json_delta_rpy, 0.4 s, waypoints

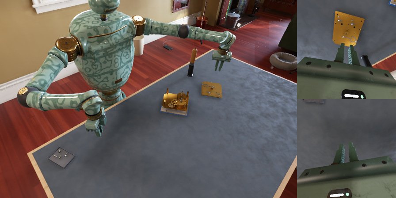R 467 -332 152, -1 0 -100, -61 79 1, 14. L 566 524 178, 0 -1 -100, -83 -55 0, 14. Base. Camera 1026 -527 866, -54 50 -68, 68 74 0

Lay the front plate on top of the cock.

{"right": {"position": {"x": 0.0, "y": -0.1, "z": 0.0}}, "left": {"position": {"x": -0.4, "y": -1.0, "z": -12.0}, "grip": 0.16}}
